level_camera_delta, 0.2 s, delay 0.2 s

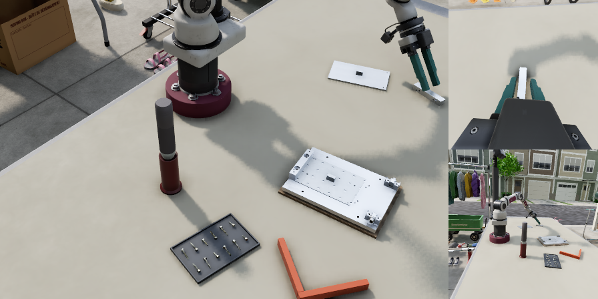R 546 783 1078, 37 74 -56, -83 -1 -56, 30. Camera 821, 1 69 72, 100 -1 0

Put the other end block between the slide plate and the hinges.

R501501500500500500500
